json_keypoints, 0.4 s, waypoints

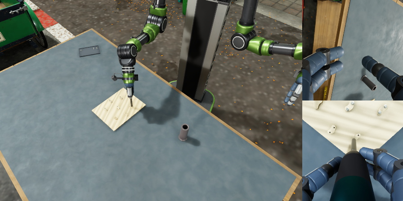R 578 -179 128, 2 0 -100, -87 -50 -2, 21, tips 0 -21 145, 12 18 146, -12 18 146. L 400 542 257, 54 -8 -84, 82 -15 55, 26, tips 0 22 146, 12 -21 147, -12 -21 147. Base. Camera 1194 251 992, -56 -28 -78, -44 90 0
{"right": {"points": [575.4, -178.4, 248.2, 596.3, -168.2, 128.7, 560.5, -188.8, 127.8], "thumb": [0.0, -20.7, 144.5], "index": [11.5, 17.5, 146.2], "middle": [-11.5, 17.7, 146.0]}, "left": {"points": [335.0, 552.0, 357.2, 419.0, 538.7, 269.5, 381.3, 545.8, 244.3], "thumb": [0.0, 22.1, 145.6], "index": [11.5, -20.9, 146.8], "middle": [-11.5, -20.7, 146.7]}, "base": [0.0, 0.0, 0.000]}

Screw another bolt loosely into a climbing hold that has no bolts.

{"right": {"points": [574.8, -178.7, 248.6, 589.1, -172.0, 128.9, 565.9, -185.4, 128.4], "thumb": [0.0, -1.1, 137.4], "index": [11.5, 1.1, 140.2], "middle": [-11.5, -1.6, 137.7]}, "left": {"points": [335.3, 551.7, 357.3, 419.3, 538.5, 269.6, 381.5, 545.5, 244.4], "thumb": [0.0, 22.2, 145.6], "index": [11.5, -20.2, 146.8], "middle": [-11.5, -20.7, 146.6]}, "base": [0.0, -0.1, 0.000]}
